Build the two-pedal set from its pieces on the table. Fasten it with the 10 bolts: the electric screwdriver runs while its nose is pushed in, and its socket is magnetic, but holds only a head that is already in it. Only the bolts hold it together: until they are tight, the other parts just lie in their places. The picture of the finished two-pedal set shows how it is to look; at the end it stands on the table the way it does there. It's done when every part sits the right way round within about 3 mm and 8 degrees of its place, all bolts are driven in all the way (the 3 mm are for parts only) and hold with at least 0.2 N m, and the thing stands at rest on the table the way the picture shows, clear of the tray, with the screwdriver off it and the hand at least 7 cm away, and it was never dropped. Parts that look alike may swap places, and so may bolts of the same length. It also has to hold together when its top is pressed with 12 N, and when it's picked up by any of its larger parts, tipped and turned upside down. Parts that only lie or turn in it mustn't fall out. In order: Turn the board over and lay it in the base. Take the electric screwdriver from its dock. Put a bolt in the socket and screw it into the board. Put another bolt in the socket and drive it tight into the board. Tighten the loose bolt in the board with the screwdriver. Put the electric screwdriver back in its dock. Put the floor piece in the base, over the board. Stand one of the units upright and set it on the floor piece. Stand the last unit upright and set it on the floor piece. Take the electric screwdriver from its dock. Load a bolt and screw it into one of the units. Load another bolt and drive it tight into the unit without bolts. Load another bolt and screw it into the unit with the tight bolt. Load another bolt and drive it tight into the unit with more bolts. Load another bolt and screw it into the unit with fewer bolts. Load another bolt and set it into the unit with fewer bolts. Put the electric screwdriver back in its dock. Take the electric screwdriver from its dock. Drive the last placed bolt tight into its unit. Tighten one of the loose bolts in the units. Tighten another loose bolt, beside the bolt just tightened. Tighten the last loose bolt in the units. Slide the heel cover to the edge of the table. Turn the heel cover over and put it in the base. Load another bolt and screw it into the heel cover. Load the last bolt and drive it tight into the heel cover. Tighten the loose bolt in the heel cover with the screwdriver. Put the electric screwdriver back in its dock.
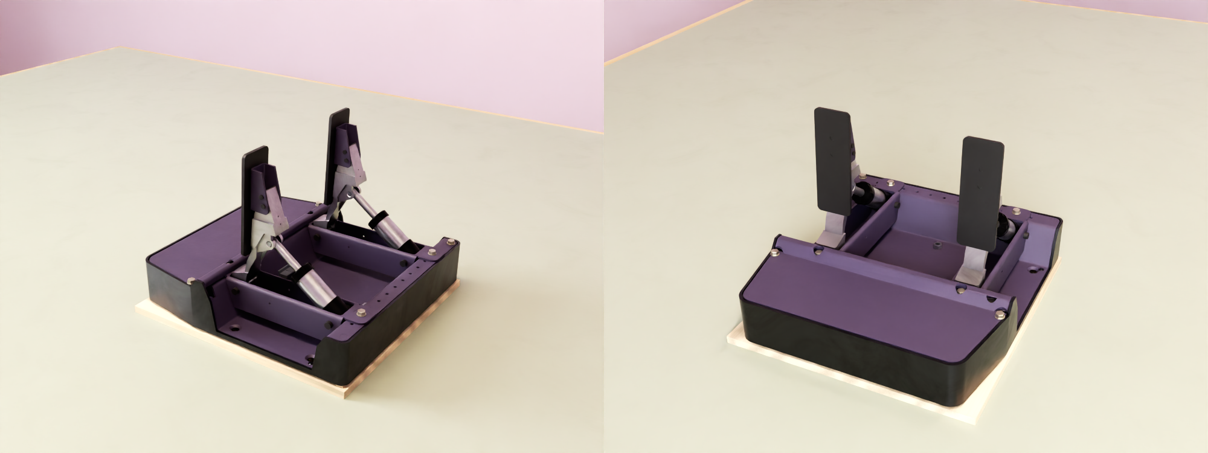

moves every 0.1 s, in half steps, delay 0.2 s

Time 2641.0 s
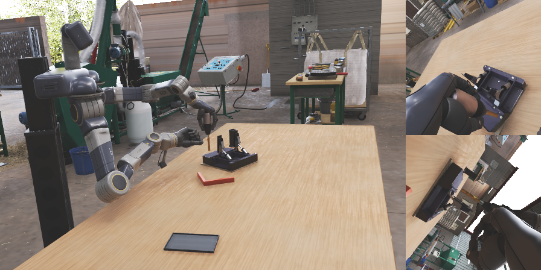C514 R496607658599510497503500600000t518541606i519553608m507543568r490541560l479541555e416618564 L501599691501600501405501468027t514477624i525435626m506435625r490457556l478458551e428562745

hold
hold
hold
hold
Lm500508497
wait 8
Li497511496
hold
hold
hold
hold
hold
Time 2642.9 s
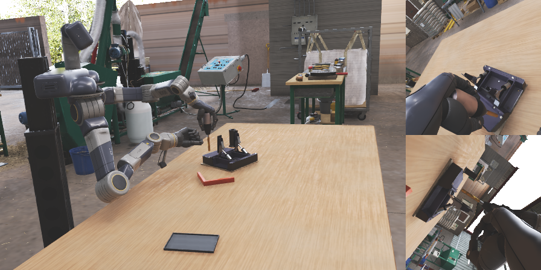C514 R496607658599510497503500600000t518541606i519553608m507543568r490541560l479541555e416618564 L501599691501600501405501468027t514477624i524435626m506435625r490457556l478458551e428562745

hold
hold
hold
hold
Lt501478494
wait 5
Lt502478494
hold
hold
Li499511497
hold
hold
hold
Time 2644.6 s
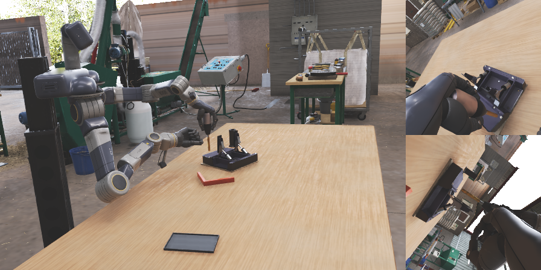C514 R496607658599510497503500600000t518541606i519553608m507543568r490541560l479541555e416618564 L501599691501600501405501468027t513477624i524435626m506435625r490457556l478458551e428562745

Lt503478494
hold
hold
hold
hold
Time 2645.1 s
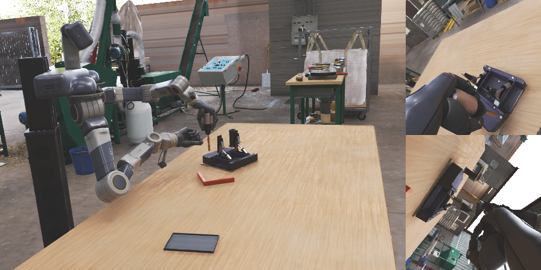C514 R496607658599510497503500600000t518541606i519553608m507543568r490541560l479541555e416618564 L501599691501600501405501468027t513477624i525435626m506435625r490457556l478458551e428562745

hold
hold
hold
hold
hold
hold
hold
hold
hold
hold
hold
hold
hold
hold
hold
hold
Lt503478494
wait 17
Li497511496
R497498497502502501500 L498494499
R495490484506506506500 L498486499
R493480466512512515500 L497476501i498511497
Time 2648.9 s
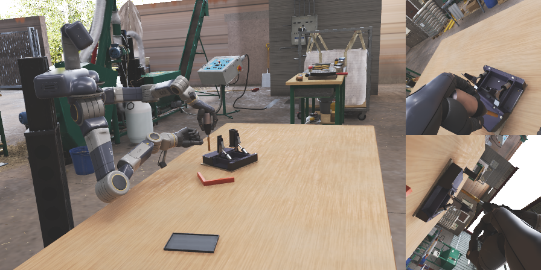C514 R496607658599510497503500600000t518541606i519553608m507543568r490541560l479541555e416618564 L501599691501600501405501468027t514477624i524435626m506435625r490457556l478458551e428562745

R492472442519520524500 L498462499e503478499
R492464425526528530500 L498452499m500508497
R488458418528530535500 L498444499
R488458418528530535500 L498440499
R488460420526530534500 L502444501500502500500e505468493
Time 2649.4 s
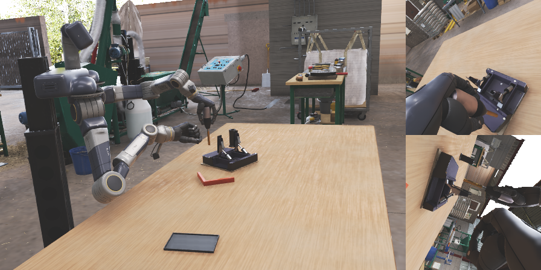C514 R495600641592535482525484595000t518541606i519553608m507543568r490541560l479541555e413618561 L501589691501600501405501468027t514477624i524435626m507435625r490457556l478458551e429556744

R488464420526530534500e520490498 L509452499500504500500
R484464418529532533500t499500499i500499499m499500502r500500502l500499501 L517464500500508500500e506480489
R482464418528532535500t500497500i500503500m499501503l501498503e549480485 L526470498499512502500
R483458420526530534500t499495501i499505500m500501504l500499504 L539464497500516500500
R480458423528530535500t500495501r500500502l500499504 L549466494500520500500t502478494
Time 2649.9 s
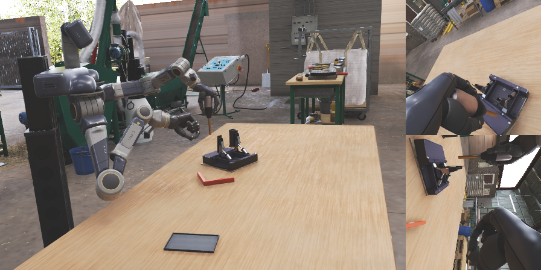C514 R491593621571565473554475580000t518541606i519553608m506543569r490541561l479540555e415615560 L504578691500600501404501472027t514477624i524435626m507435625r490457556l478458551e430551742

R481456419528532535500t500496500i500504500m500500502r500500502l500500502 L555460494498520499500e515476469
R481462421527530533500t500497500i500503500m500500502r500500502l500500501 L550462496498520499500
R484468435521524526500r500500502 L539468499501516498500
R488478454514518520500e514464471 L525478500501510498500
R493488477509510511500m500499501r500499501 L512488502499506497500
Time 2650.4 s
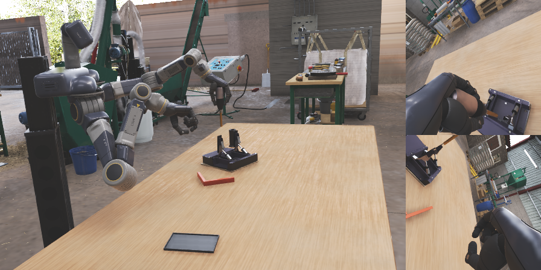C514 R485583598537590478581480554002t517535606i519559608m507544573r490541564l479539559e427603552 L519569690499600501400499491027t514477624i524435626m507435625r490457556l478458551e434545733

R496494492r500499501
hold
hold
hold
hold
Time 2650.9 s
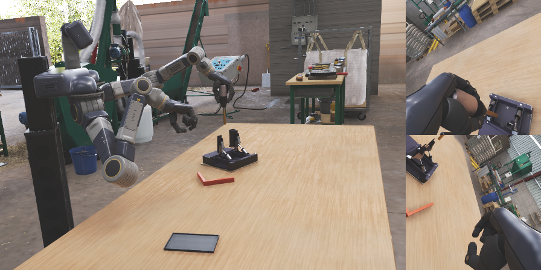C514 R484582595532593480585482550002t517534606i519560608m507543574r490540566l479539559e428600550 L520568690500600500400500494027t514477624i524435626m507435625r490457556l478458551e435545733

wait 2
B501502500
B507510500
B516523500
B525535500
L503502516 B530542500
Li499511497 B531544500
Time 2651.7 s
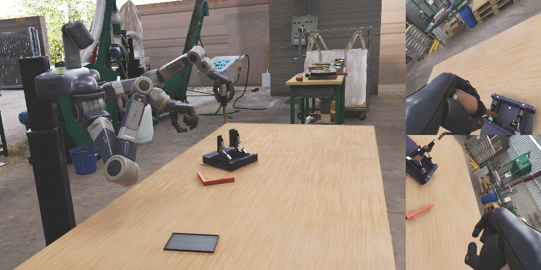C514 R485582598532593481585481550002t517534606i519560608m507543574r490540566l479539559e430600555 L522567693501600501400501494027t514477624i524435626m507435625r490457556l478458551e437545738

B528541500
B522533500
B514521500
B506508500
L494494492502500501500
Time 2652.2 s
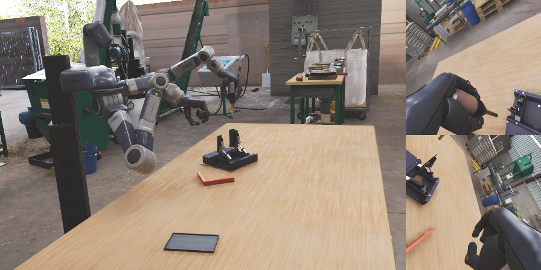C514 R496582626532593479585482550002t517534606i519560608m507543574r490540566l479539559e439600580 L533569721500600500400500493027t514477624i525435626m507435625r490457556l478458551e447545762

hold
hold
hold
hold
hold
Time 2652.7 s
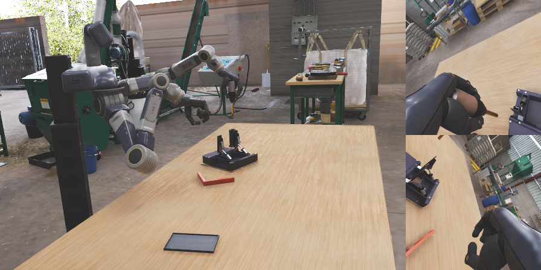C514 R497582626532593480585482550002t517534606i519560608m507543574r490540566l479539559e440600582 L533568721500600501400500494027t514477624i525435626m507435625r490457556l478458551e448545764

hold
hold
hold
hold
hold
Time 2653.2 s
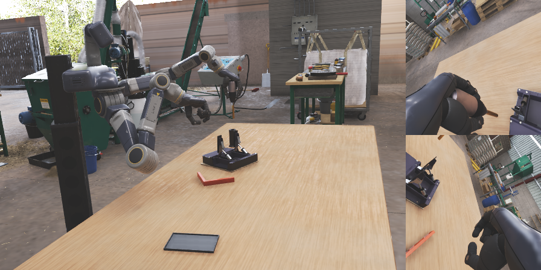C514 R497582627532593480585482550002t517534606i519560608m507543574r490540566l479539559e440600582 L533568722500600501400500494027t514477624i525435626m507435625r490457556l478458551e448545765

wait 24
Lm499507498
hold
hold
Lm500508497
hold
hold
hold
hold
hold
hold
hold
hold
hold
hold
hold
Lt503478494
hold
hold
hold
hold
hold
